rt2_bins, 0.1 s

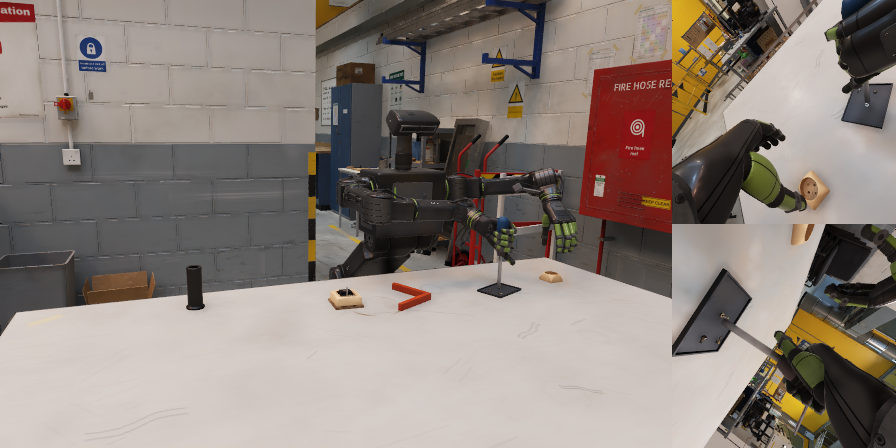R 560 43 134, 85 -45 -26, 42 89 -15, 0, tips 67 95 79, 21 36 82, 5 29 70, -11 26 65, -27 39 74. L 501 275 120, 0 1 -100, -97 26 0, 85, tips 15 3 125, 21 -97 125, 4 -97 125, -12 -98 122, -28 -97 106. Base. Camera 1661 -869 468, -92 34 -19, 34 94 1

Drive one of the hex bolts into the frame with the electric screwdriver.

0 123 134 129 128 128 128 255 128 128 128 128 128 128 128 128 128 128 128 128 128 128 128 128 128 128 128 128 128 28 128 128 128 128 128 128 128 128 128 128 128 128 128 128 128 128 128 128
